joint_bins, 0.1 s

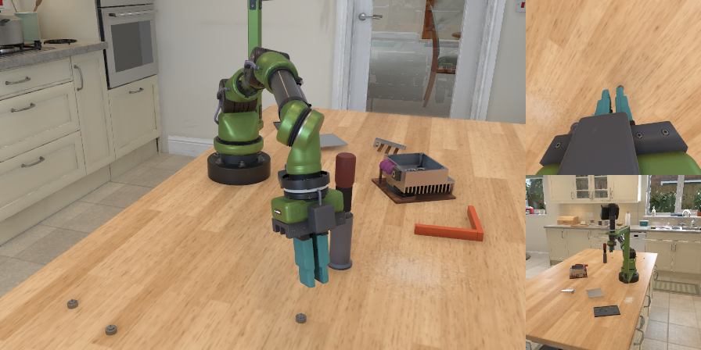R joints 55 64 -15 38 -5 81 -45, 333 -547 83, 15 -13 -98, -69 -72 -1, 12. Camera 464 -1164 485, -30 88 -36, 95 32 0

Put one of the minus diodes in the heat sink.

129 131 129 129 130 123 129 33
